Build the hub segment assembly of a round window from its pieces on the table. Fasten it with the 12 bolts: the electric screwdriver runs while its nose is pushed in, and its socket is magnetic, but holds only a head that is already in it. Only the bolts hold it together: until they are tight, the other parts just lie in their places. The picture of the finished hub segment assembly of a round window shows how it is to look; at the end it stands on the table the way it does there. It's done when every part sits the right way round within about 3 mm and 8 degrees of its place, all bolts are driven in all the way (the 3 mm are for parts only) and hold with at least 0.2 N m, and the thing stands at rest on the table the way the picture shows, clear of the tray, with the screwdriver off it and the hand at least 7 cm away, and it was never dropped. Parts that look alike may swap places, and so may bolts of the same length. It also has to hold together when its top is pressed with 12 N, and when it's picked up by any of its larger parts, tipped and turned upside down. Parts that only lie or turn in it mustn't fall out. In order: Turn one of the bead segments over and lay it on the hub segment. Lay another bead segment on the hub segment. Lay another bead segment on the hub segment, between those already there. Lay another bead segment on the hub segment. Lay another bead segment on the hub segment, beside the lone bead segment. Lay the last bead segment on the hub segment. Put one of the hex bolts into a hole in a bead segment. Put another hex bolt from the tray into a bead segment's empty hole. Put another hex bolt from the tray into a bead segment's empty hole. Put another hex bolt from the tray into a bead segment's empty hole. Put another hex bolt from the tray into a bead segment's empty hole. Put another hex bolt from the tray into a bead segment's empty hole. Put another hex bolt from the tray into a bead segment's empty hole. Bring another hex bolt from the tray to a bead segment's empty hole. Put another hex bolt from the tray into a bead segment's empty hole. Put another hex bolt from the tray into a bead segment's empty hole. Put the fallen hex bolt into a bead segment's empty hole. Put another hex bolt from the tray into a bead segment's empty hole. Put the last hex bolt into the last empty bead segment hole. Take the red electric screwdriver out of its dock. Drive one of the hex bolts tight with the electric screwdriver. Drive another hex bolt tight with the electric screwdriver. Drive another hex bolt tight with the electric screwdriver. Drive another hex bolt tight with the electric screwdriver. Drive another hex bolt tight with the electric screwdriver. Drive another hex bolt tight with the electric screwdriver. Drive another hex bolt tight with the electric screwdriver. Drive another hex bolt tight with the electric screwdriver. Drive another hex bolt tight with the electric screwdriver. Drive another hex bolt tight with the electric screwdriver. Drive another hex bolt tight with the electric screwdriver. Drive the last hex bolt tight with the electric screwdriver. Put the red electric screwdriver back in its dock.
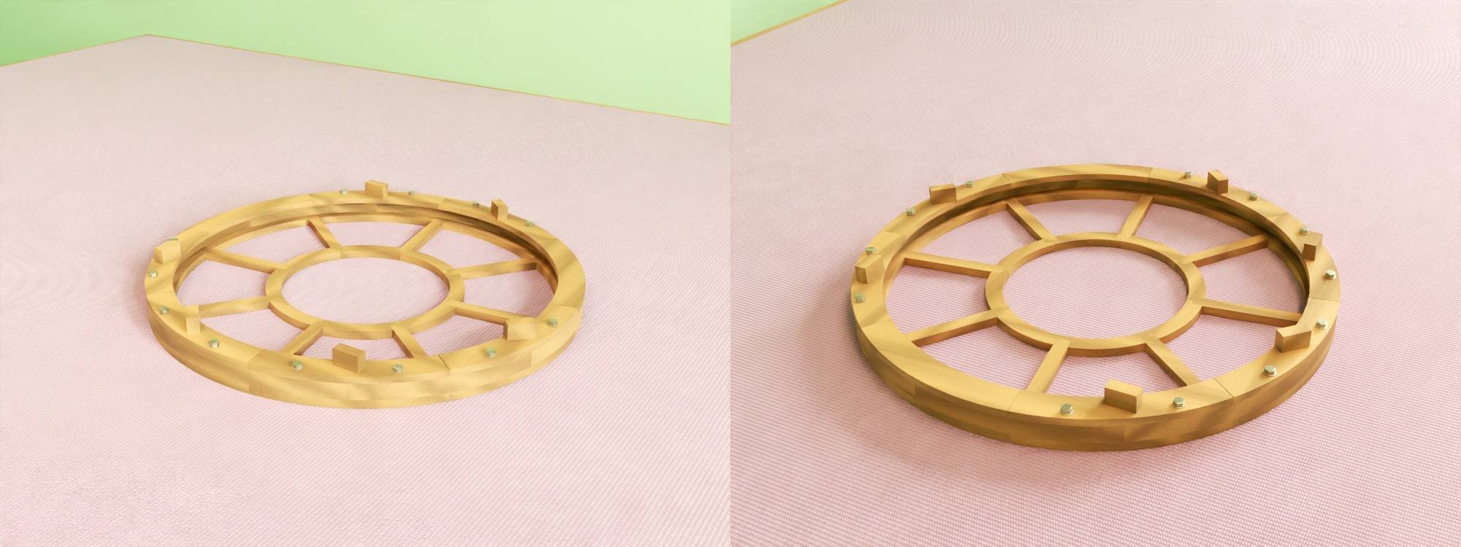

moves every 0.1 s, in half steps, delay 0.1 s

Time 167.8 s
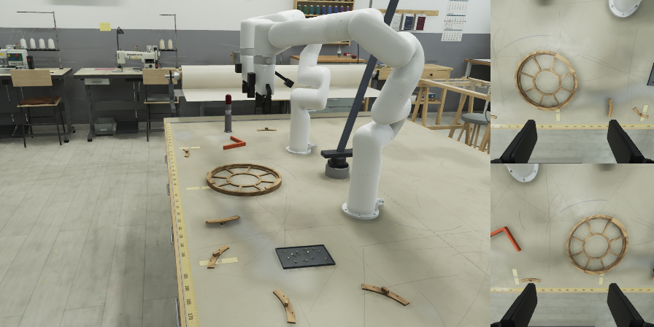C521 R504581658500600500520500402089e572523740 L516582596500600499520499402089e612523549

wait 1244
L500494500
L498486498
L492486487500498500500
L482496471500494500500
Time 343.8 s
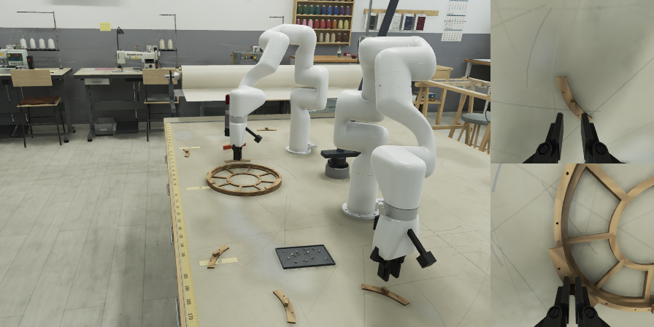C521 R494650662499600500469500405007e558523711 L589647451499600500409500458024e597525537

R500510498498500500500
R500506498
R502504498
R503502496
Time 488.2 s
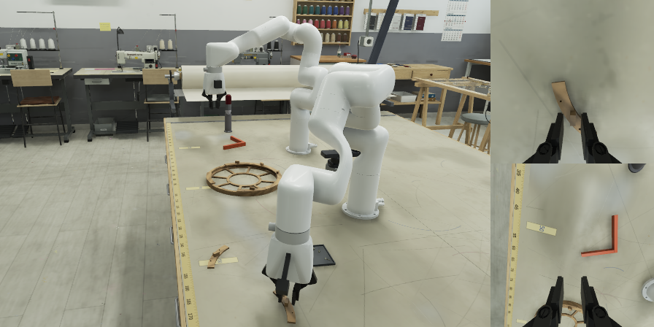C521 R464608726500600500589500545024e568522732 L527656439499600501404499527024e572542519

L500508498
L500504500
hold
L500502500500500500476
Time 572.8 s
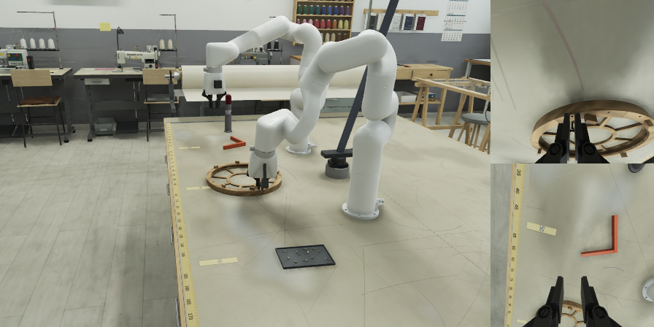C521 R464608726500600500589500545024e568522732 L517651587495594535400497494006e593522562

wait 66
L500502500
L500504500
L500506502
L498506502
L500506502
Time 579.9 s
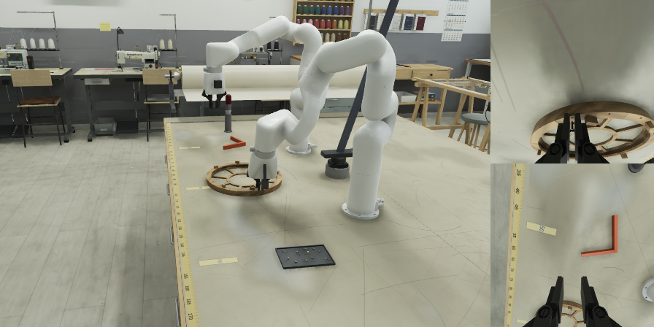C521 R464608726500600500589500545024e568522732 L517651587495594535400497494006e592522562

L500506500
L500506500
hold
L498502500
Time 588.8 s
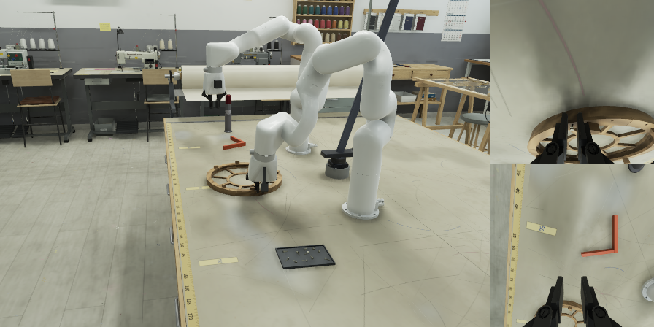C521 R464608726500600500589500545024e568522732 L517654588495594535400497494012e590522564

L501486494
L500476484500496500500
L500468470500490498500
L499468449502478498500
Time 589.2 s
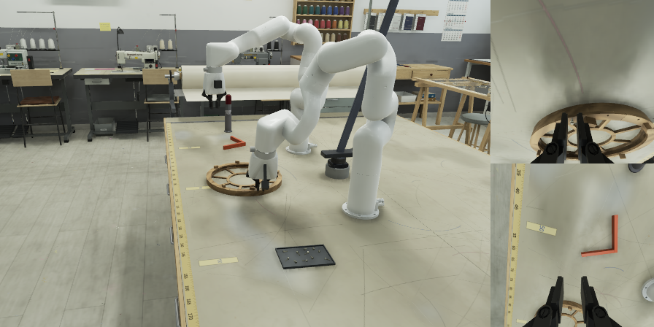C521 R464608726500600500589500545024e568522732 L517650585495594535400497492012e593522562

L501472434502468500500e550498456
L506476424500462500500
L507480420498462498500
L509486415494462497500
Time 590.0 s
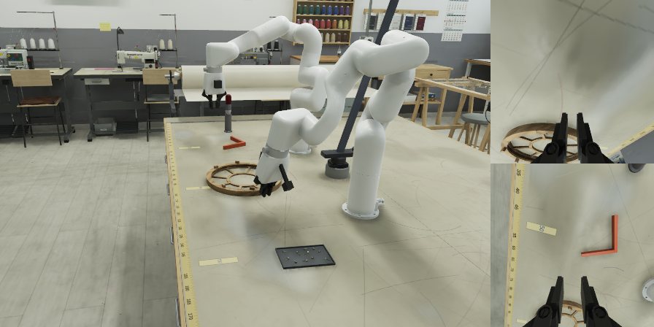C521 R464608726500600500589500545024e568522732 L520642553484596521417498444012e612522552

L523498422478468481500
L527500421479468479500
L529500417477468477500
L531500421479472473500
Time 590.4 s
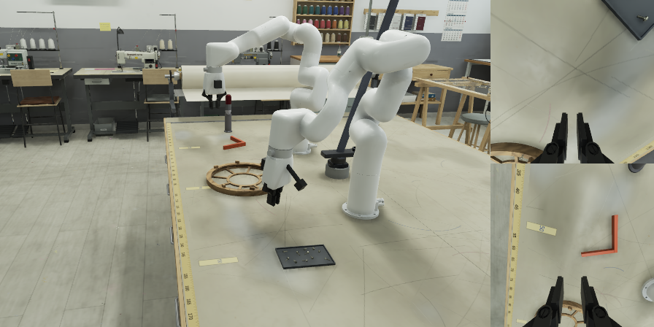C521 R464608726500600500589500545024e568522732 L526642536494600503433499425012e613522557

L530500423480472471500
L534502426480472469500
L538502430480476467500
L539504433482478467500
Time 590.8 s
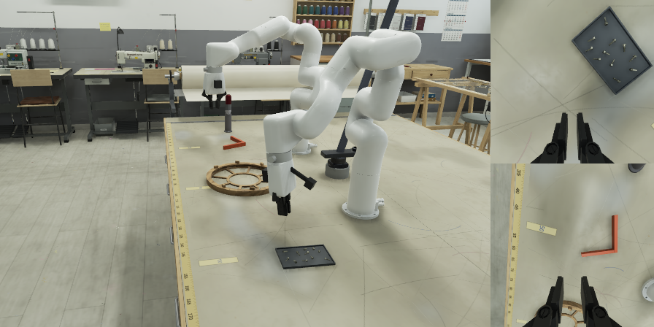C521 R464608726500600500589500545024e568522732 L533642519516598490450499413012e605521558

L541508435482480465500
L546510431483482461500
L548512432483488459500
L547512434485494460500
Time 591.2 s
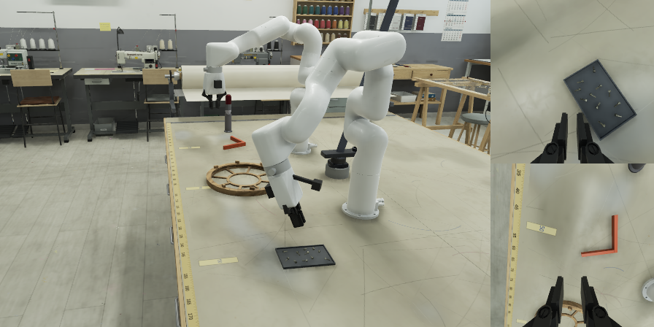C521 R464608726500600500589500545024e568522732 L542643505542589482463499407012e592522555

L547516436486500458500
L544518441485502460500
L545522448486502458500e413538486
L536522458487500464500
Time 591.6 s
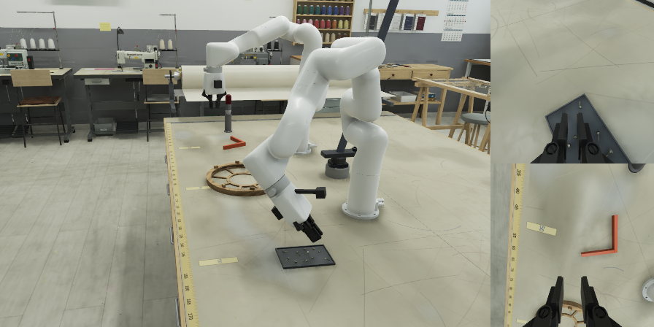C521 R464608726500600500589500545024e568522732 L553647491566571475464500407012e577527550

L524522473489502474500
L517522482494502485500
L509518493
L502510498
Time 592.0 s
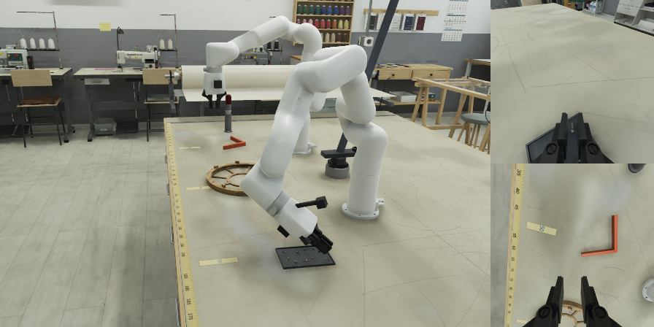C521 R464608726500600500589500545024e568522732 L558651486576558471464500407012e564534548

hold
hold
hold
L500500500
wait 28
L500502500
L500504500
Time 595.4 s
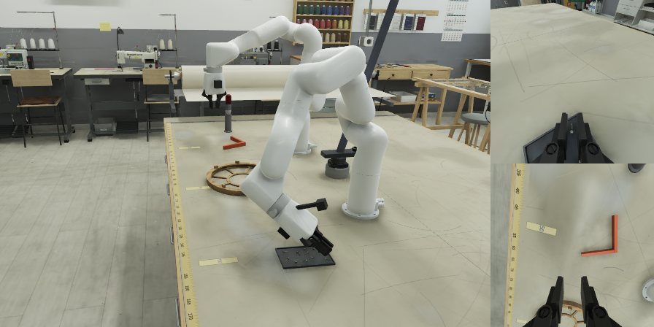C521 R464608726500600500589500545024e568522732 L558652486576558470464500407012e563534548

L502508502
L502510500
L502512500
L500510500
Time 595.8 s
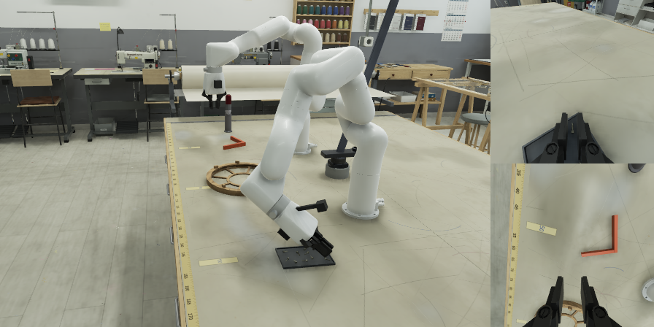C521 R464608726500600500589500545024e568522732 L558653486576558470464500407012e562535548

L500510500
L500508500
L500508498
L498506500
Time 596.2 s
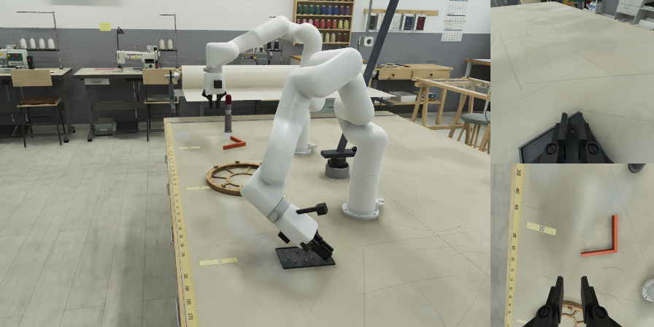C521 R464608726500600500589500545024e568522732 L559656486576558470464500407012e561536547

hold
L500504500
L500504500
L500504500
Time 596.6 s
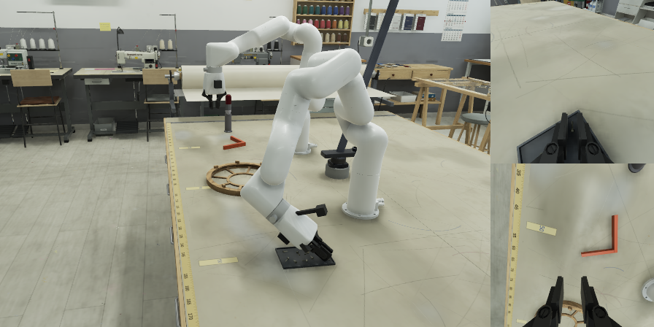C521 R464608726500600500589500545024e568522732 L558657486576558470464500407012e560537547

L500500500
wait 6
L500502500
L500502500498500500488
hold
hold
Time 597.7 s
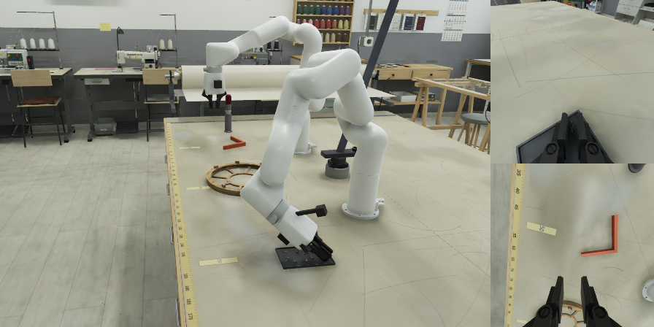C521 R464608726500600500589500545024e568522732 L558657486576557470464499407012e560537547

hold
hold
hold
hold
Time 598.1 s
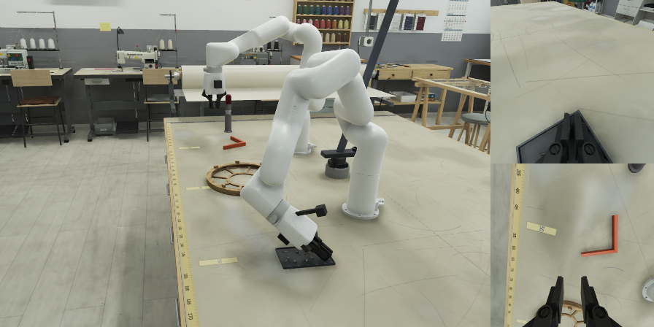C521 R464608726500600500589500545024e568522732 L558657486576557470464499407006e560537547

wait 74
L500498500
L498490502
L489478507502502502500
L480470515503506506500
L466468528506514513500
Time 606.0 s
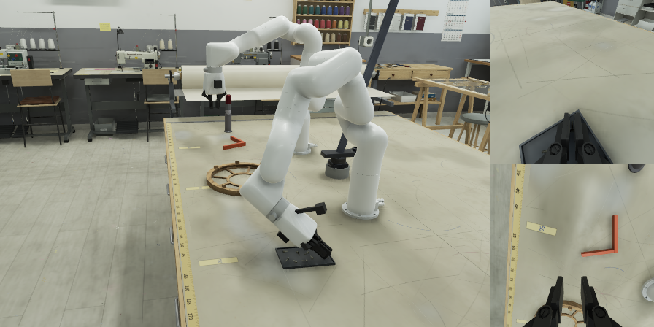C521 R464608726500600500589500545024e568522732 L557655486576558470463499407006e562535548

L452470540510522517500
L441472549511528522500
L440474553513528524500
L440478556515528524500
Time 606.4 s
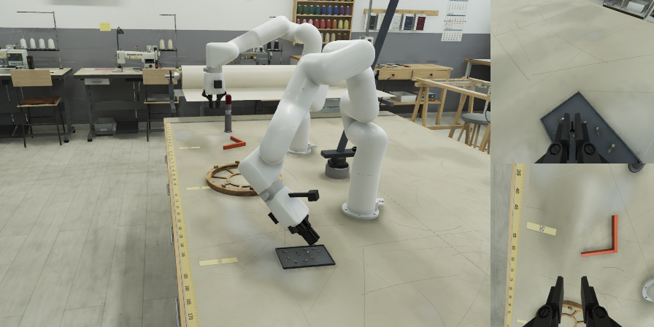C521 R464608726500600500589500545024e568522732 L548648494563569463450500413006e573528552

L444484559517528522500
L445488565519530523500
L446488569519528521500
L448490572519528521500
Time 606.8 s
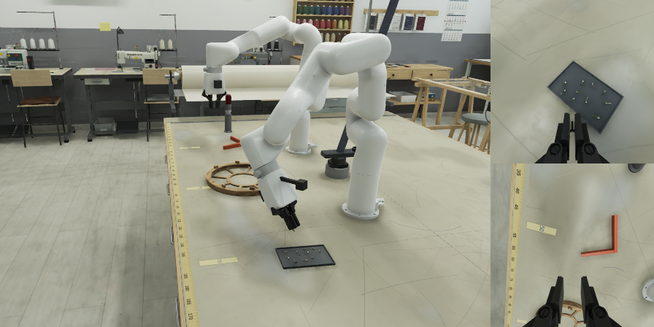C521 R464608726500600500589500545024e568522732 L536644507542582461433499426006e586523556

L448494570520528519500
L450496570522528517500
L450496572524528517500
L454496573524528515500
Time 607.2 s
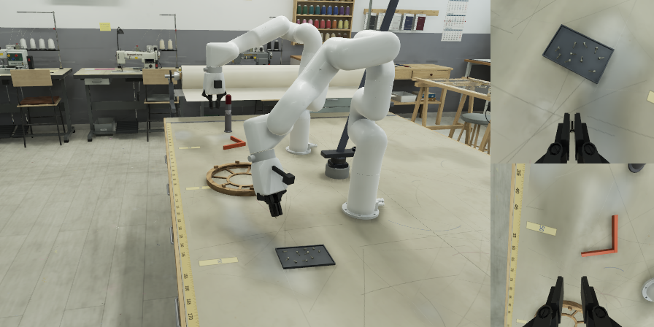C521 R464608726500600500589500545024e568522732 L524643522522592467419499442006e593522558

L458496573524528513500
L459498577524528513500
L463500580527528512500
L467504582527528510500
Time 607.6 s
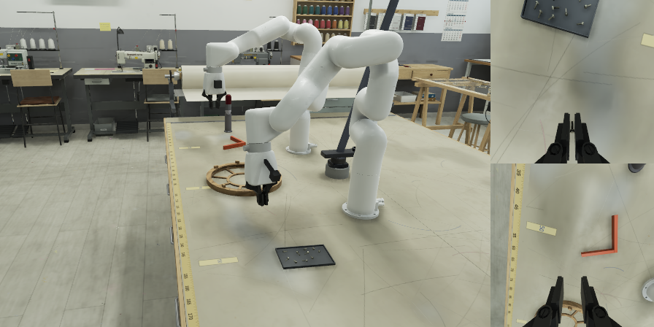C521 R464608726500600500589500545024e568522732 L515642538507598481408498460006e596521559

L469506579527526510500
L471508579527528508500
L473508579527528506500
L473506583530528504500
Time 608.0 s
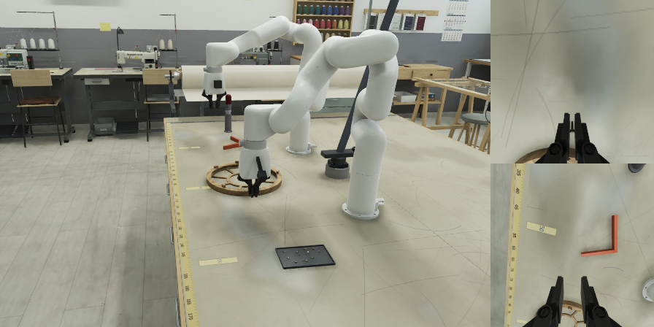C521 R464608726500600500589500545024e568522732 L508643555498600499402498479006e595522560

L476508586530528502500
L479510582530530502500
L486516577528530500500
L489520565526526500500
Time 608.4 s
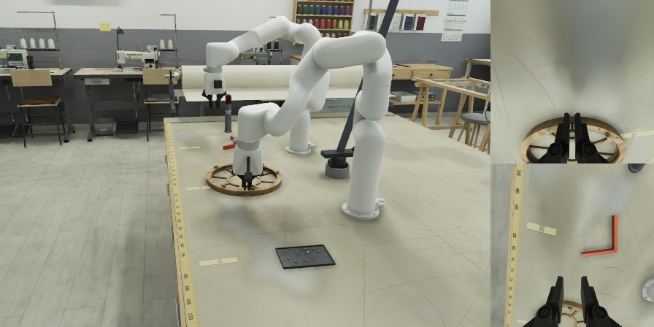C521 R464608726500600500589500545024e568522732 L503645573499598520400498501006e588523562

L493522552522520499500
L496522528514512500500
L498520512
L499514504
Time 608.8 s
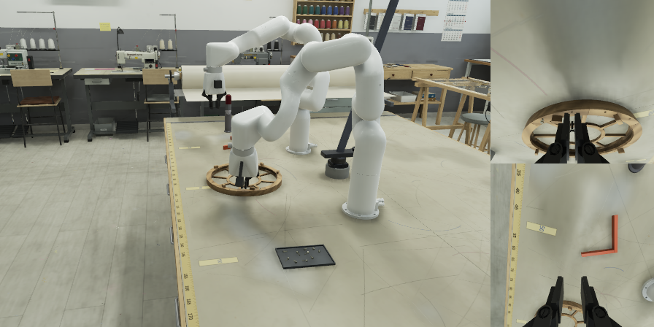C521 R464608726500600500589500545024e568522732 L501649584504594535401498516006e580525564

L500506500
hold
hold
hold
L500500500
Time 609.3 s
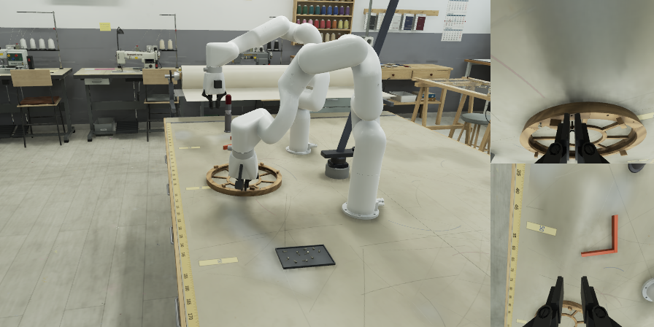C521 R464608726500600500589500545024e568522732 L501651585503593536401498516006e579525564

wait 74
L500504498
L502506498
L502506498
L500504500
L500506498
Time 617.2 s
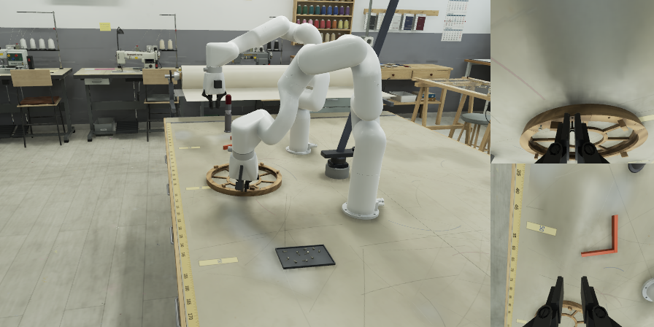C521 R464608726500600500589500545024e568522732 L502652585504593536401498516006e578526564

hold
L500504500
L500504500
hold
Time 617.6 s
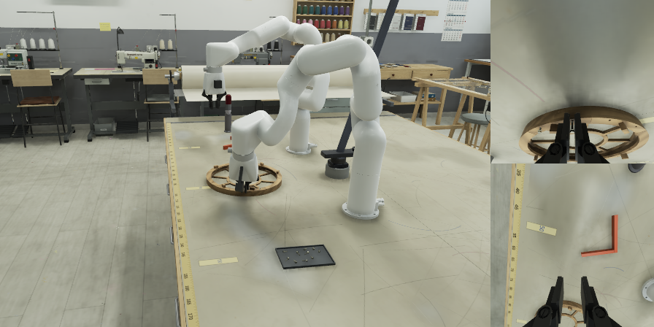C521 R464608726500600500589500545024e568522732 L502653584504593536401498516006e577526564

L500502500
hold
hold
L500504502
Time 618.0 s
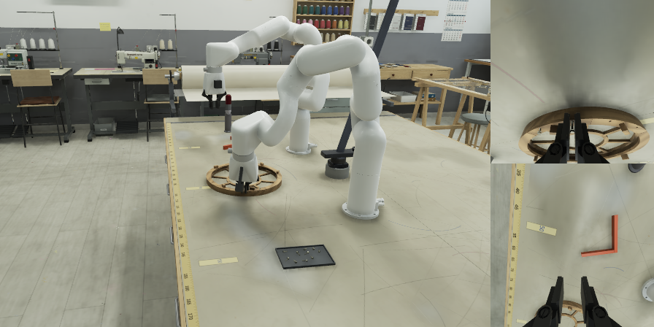C521 R464608726500600500589500545024e568522732 L502653584503593536401497516006e577526564

hold
L500500500
hold
hold
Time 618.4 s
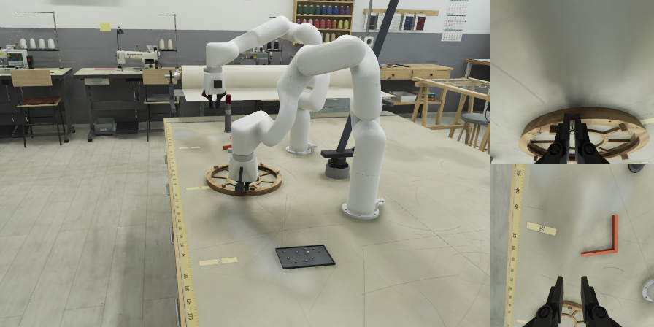C521 R464608726500600500589500545024e568522732 L502653584504593536401498516006e577526564

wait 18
L500498502
hold
hold
hold
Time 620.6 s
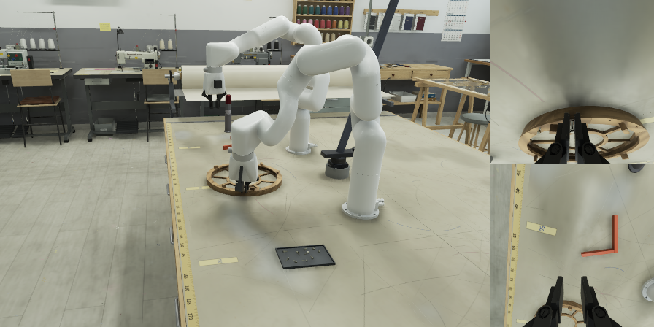C521 R464608726500600500589500545024e568522732 L501653585503593536401498516006e577526564

hold
L500502500
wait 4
L500500498
hold
L502500498
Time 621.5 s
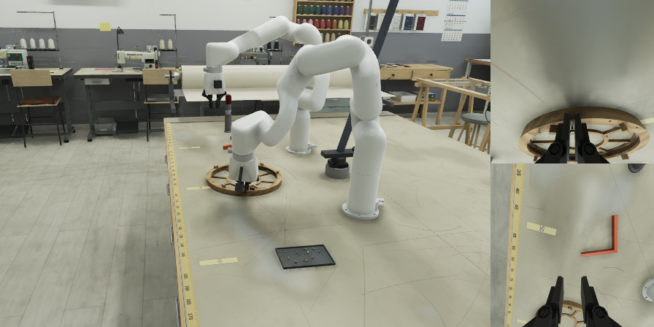C521 R464608726500600500589500545024e568522732 L501653584504593536401498516006e577526564

hold
hold
L500502502
hold
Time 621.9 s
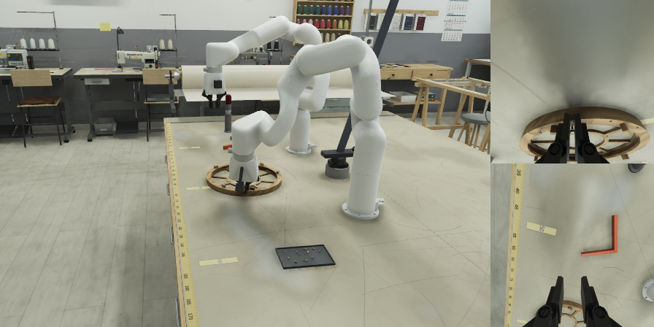C521 R464608726500600500589500545024e568522732 L502653584503593536401498516006e577526564

hold
L500506500
L500510500
L500500500
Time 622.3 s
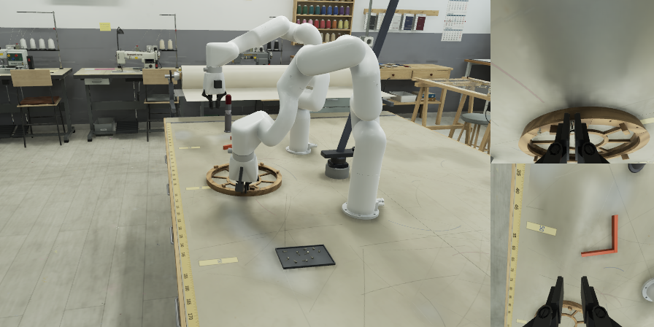C521 R464608726500600500589500545024e568522732 L501653584503593536401497516006e577526564

hold
hold
hold
hold
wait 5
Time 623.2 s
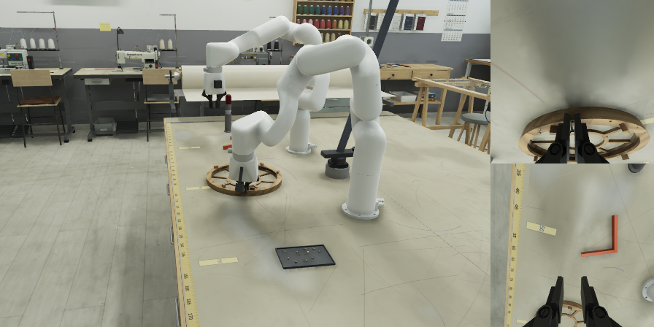C521 R464608726500600500589500545024e568522732 L502653584503593536401498516006e577526564

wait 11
L500498500
L500494500
L500492500
hold
L500498500
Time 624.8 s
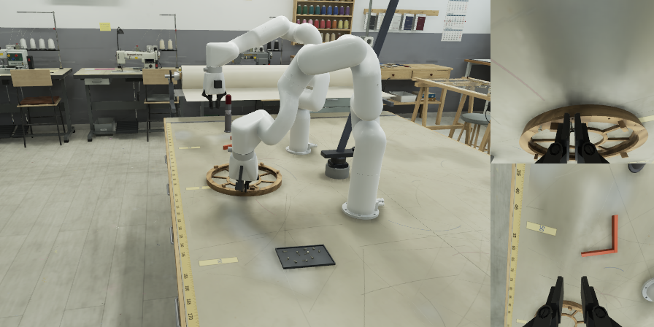C521 R464608726500600500589500545024e568522732 L502652584503593536401497516006e578526564

hold
hold
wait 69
L498502500
L496502499
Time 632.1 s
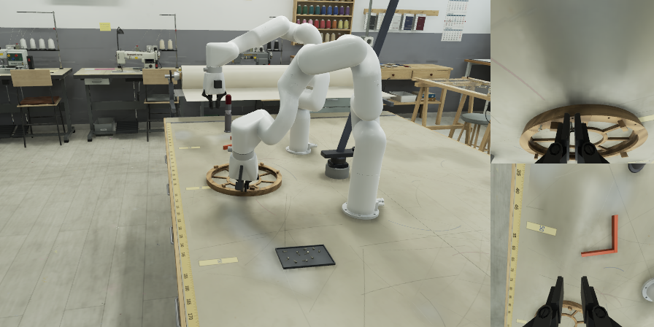C521 R464608726500600500589500545024e568522732 L502652584503593536401498516006e578526564

L498504502
hold
L500504502
hold
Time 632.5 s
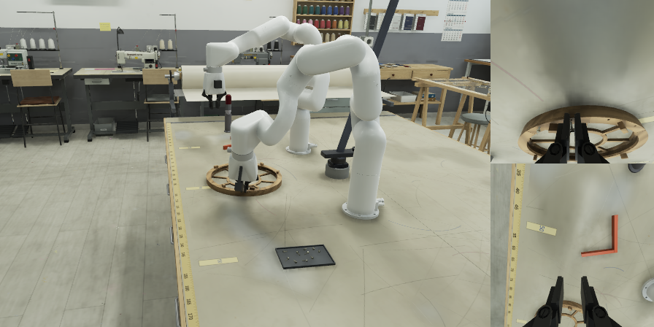C521 R464608726500600500589500545024e568522732 L501652585503593536401498516006e577526564

L500502500
L498502500
L500504500
hold
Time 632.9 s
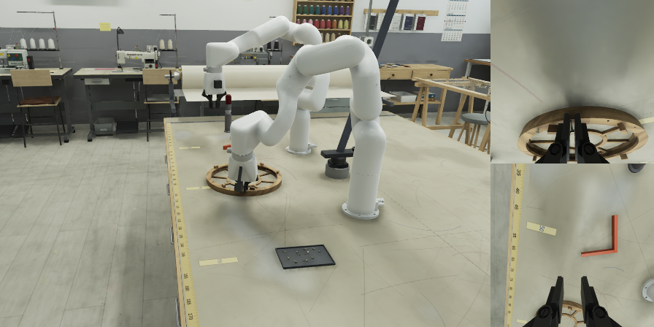C521 R464608726500600500589500545024e568522732 L501653585504593536401498516006e577526564

L500502500
hold
hold
hold
hold
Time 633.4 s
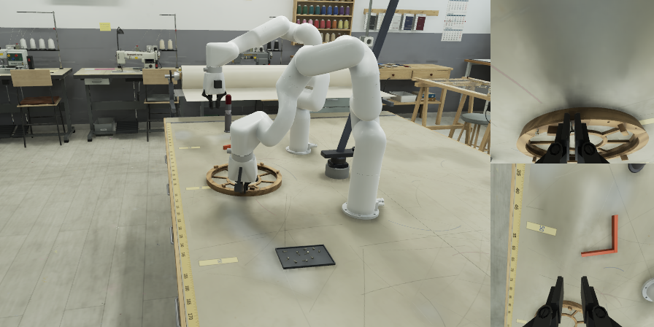C521 R464608726500600500589500545024e568522732 L501653585504593536401498516006e576526564

hold
L500502500
hold
L502502500
